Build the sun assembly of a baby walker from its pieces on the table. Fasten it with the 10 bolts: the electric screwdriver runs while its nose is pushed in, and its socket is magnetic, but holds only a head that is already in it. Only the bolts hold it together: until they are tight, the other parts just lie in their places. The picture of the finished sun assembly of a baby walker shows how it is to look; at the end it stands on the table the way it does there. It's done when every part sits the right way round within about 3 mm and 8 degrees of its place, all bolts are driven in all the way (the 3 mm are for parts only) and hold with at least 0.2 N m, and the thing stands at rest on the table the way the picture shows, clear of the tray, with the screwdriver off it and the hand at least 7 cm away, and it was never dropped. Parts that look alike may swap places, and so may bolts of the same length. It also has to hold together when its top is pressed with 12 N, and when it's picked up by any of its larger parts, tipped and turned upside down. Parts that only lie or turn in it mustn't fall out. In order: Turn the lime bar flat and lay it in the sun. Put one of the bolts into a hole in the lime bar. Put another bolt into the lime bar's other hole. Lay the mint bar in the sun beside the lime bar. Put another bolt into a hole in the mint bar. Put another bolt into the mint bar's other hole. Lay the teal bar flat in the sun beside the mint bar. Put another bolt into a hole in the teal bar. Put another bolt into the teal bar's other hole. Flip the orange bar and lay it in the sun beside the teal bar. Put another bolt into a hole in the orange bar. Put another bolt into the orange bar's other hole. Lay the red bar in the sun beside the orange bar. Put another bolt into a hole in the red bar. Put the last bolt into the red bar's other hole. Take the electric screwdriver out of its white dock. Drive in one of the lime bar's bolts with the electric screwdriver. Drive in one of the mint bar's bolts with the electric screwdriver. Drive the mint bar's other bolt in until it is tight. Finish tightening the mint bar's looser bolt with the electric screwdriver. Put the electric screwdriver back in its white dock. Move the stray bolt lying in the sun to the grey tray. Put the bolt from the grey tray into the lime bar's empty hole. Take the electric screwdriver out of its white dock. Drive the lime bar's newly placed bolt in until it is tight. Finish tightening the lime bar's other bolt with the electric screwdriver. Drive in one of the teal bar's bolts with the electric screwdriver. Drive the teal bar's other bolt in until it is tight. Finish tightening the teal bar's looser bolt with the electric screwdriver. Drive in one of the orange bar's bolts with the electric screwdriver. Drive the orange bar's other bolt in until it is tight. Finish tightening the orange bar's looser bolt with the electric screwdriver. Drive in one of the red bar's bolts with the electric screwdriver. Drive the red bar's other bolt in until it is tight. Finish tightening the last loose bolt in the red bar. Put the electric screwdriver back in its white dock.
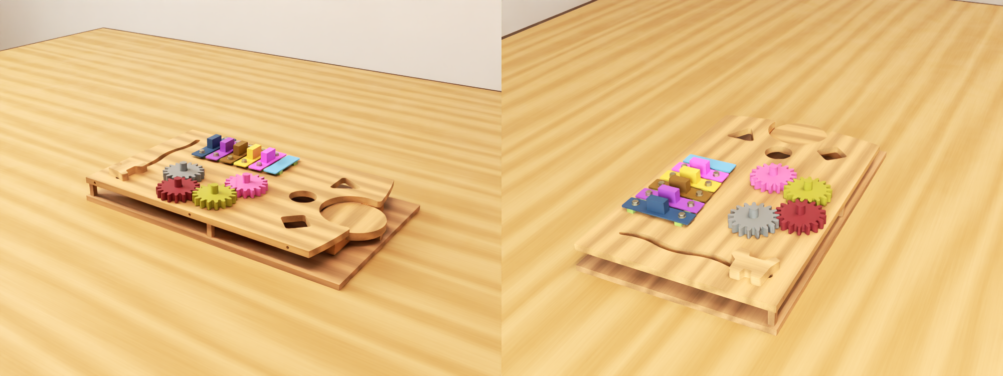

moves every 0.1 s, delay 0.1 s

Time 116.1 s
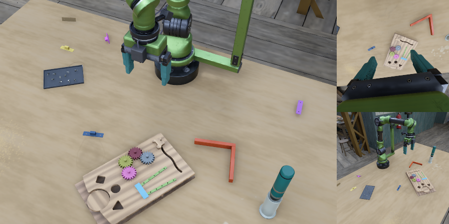C550 R484668423500600500590500457094e506613498

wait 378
R498502503501503500500
R495505508502507499478
R490509516505514498500
R486513524508521498500
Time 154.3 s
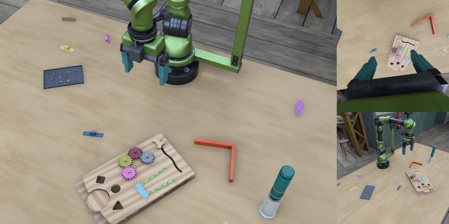C550 R483669425501600501588500452094e506613498

R484515531510527497500
R482516534511531497500
R482517535512532498500
R484518536512532498500
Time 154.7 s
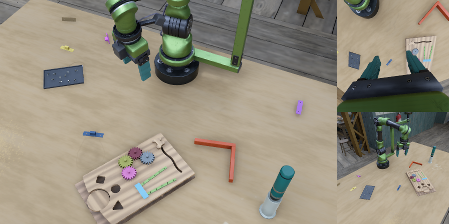C550 R476677440510598515557507418072e505613500

R485518536512532498500
R483517534513531499500
R482516533513531499500
R482516534513532499500
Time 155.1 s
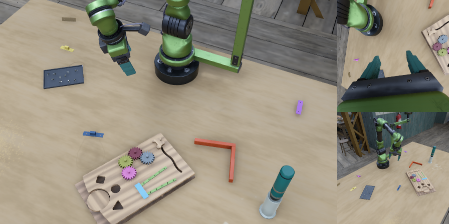C550 R470684454521595524519521404072e503613500

R483517535513532500500
R483517536513531501500
R482516536513531501500
R482516536513531502500
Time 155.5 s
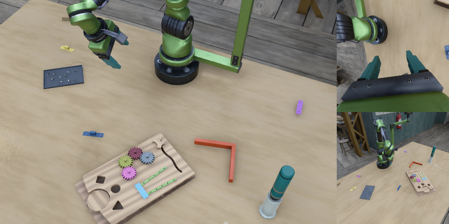C550 R461692471537588528467541415072e499613497

R483517536514531503500
R484517537514530503500
R483517537514530503500
R483517536514531504500
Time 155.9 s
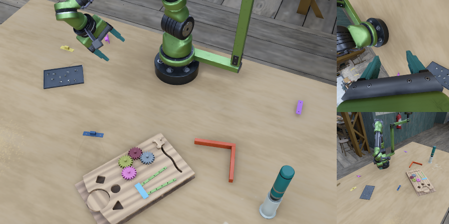C550 R454700488548584526432554451072e493615494

R483517536514531505500
R484517538514530506500
R484517539514530506500
R483518539514530506500
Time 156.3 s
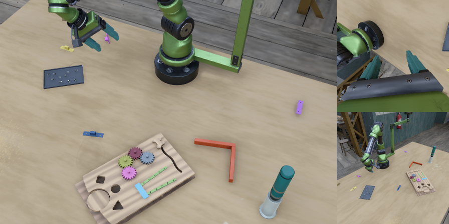C550 R447707505553582519416554501072e483618491

R482519540515529507500
R482519541515529508500
R482518541515529509500
R482518540515529509500
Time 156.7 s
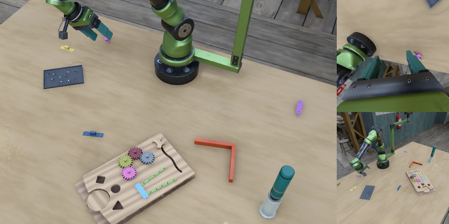C550 R439716523553584513424540550072e470624489

R481519540514529509500
R481520541514529510500
R483520538513527509500
R485518533511523508500
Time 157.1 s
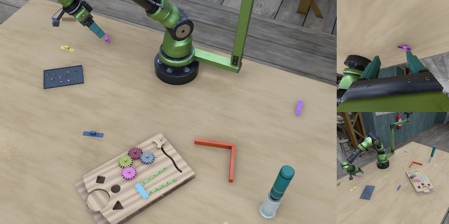C550 R432724541547588509452516586072e457634491

R488514526509518507500
R491510519507512505500
R494507512504508503500
R496505507502504502500
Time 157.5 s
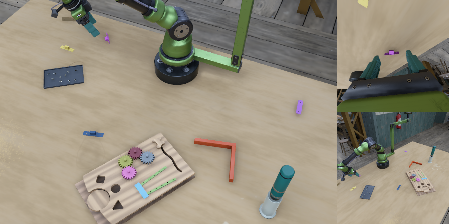C550 R427730552542590509474502597072e448641494

R498502504501502502500
hold
R500500500
hold
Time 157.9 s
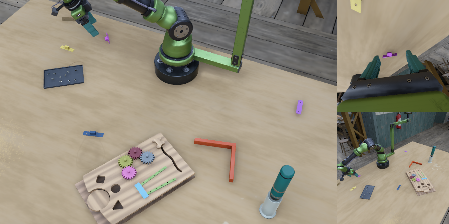C550 R426731553540591509478500597072e447643495

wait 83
R503503500
R509507499
R516512497501501500500
R522516496500502500500
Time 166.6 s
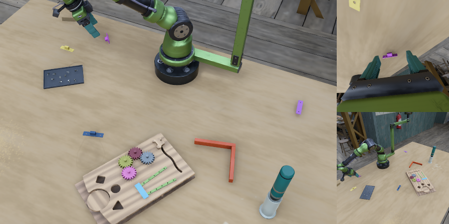C550 R428733553540591509477500597072e447643495

R519518496
R511516498
R505512499
R501508499
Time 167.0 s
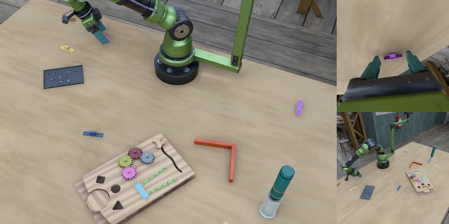C550 R436740552540591509479500598072e447643493

R500504500
hold
hold
hold
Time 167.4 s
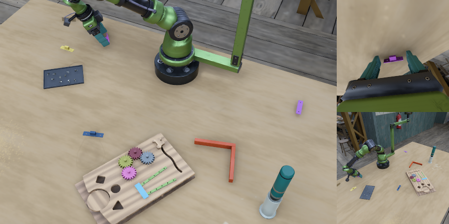C550 R436742552541591509479500598072e446644493

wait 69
R500500500500500500460
R500500500500500500460
R500500500500500500460
hold
R500500500500500500460
R500500500501500500460
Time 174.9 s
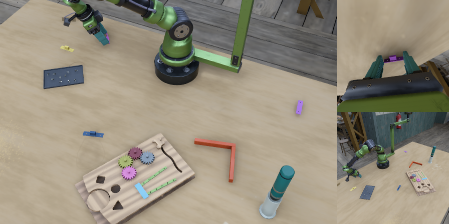C550 R436742551541591508479500598055e446644493

R500500500501500500490
R500500500500500500490
R500501500500500500490
hold
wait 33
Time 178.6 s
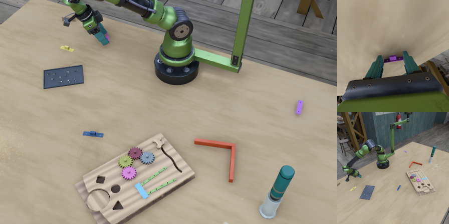C550 R436742551541591509479500598055e446644493

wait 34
R500498500
R500491500499500500500
R498484494497497498500
R494478480493490494500
R491475467487484491500
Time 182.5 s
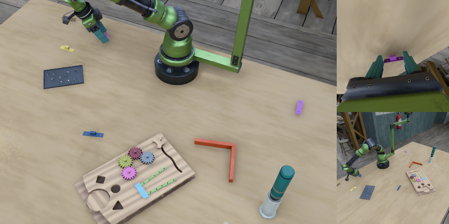C550 R436739551541591508478501598055e448642493

R489475457481483490500
R489478450476487491500
R487486443471495495500
R484492440467502499500
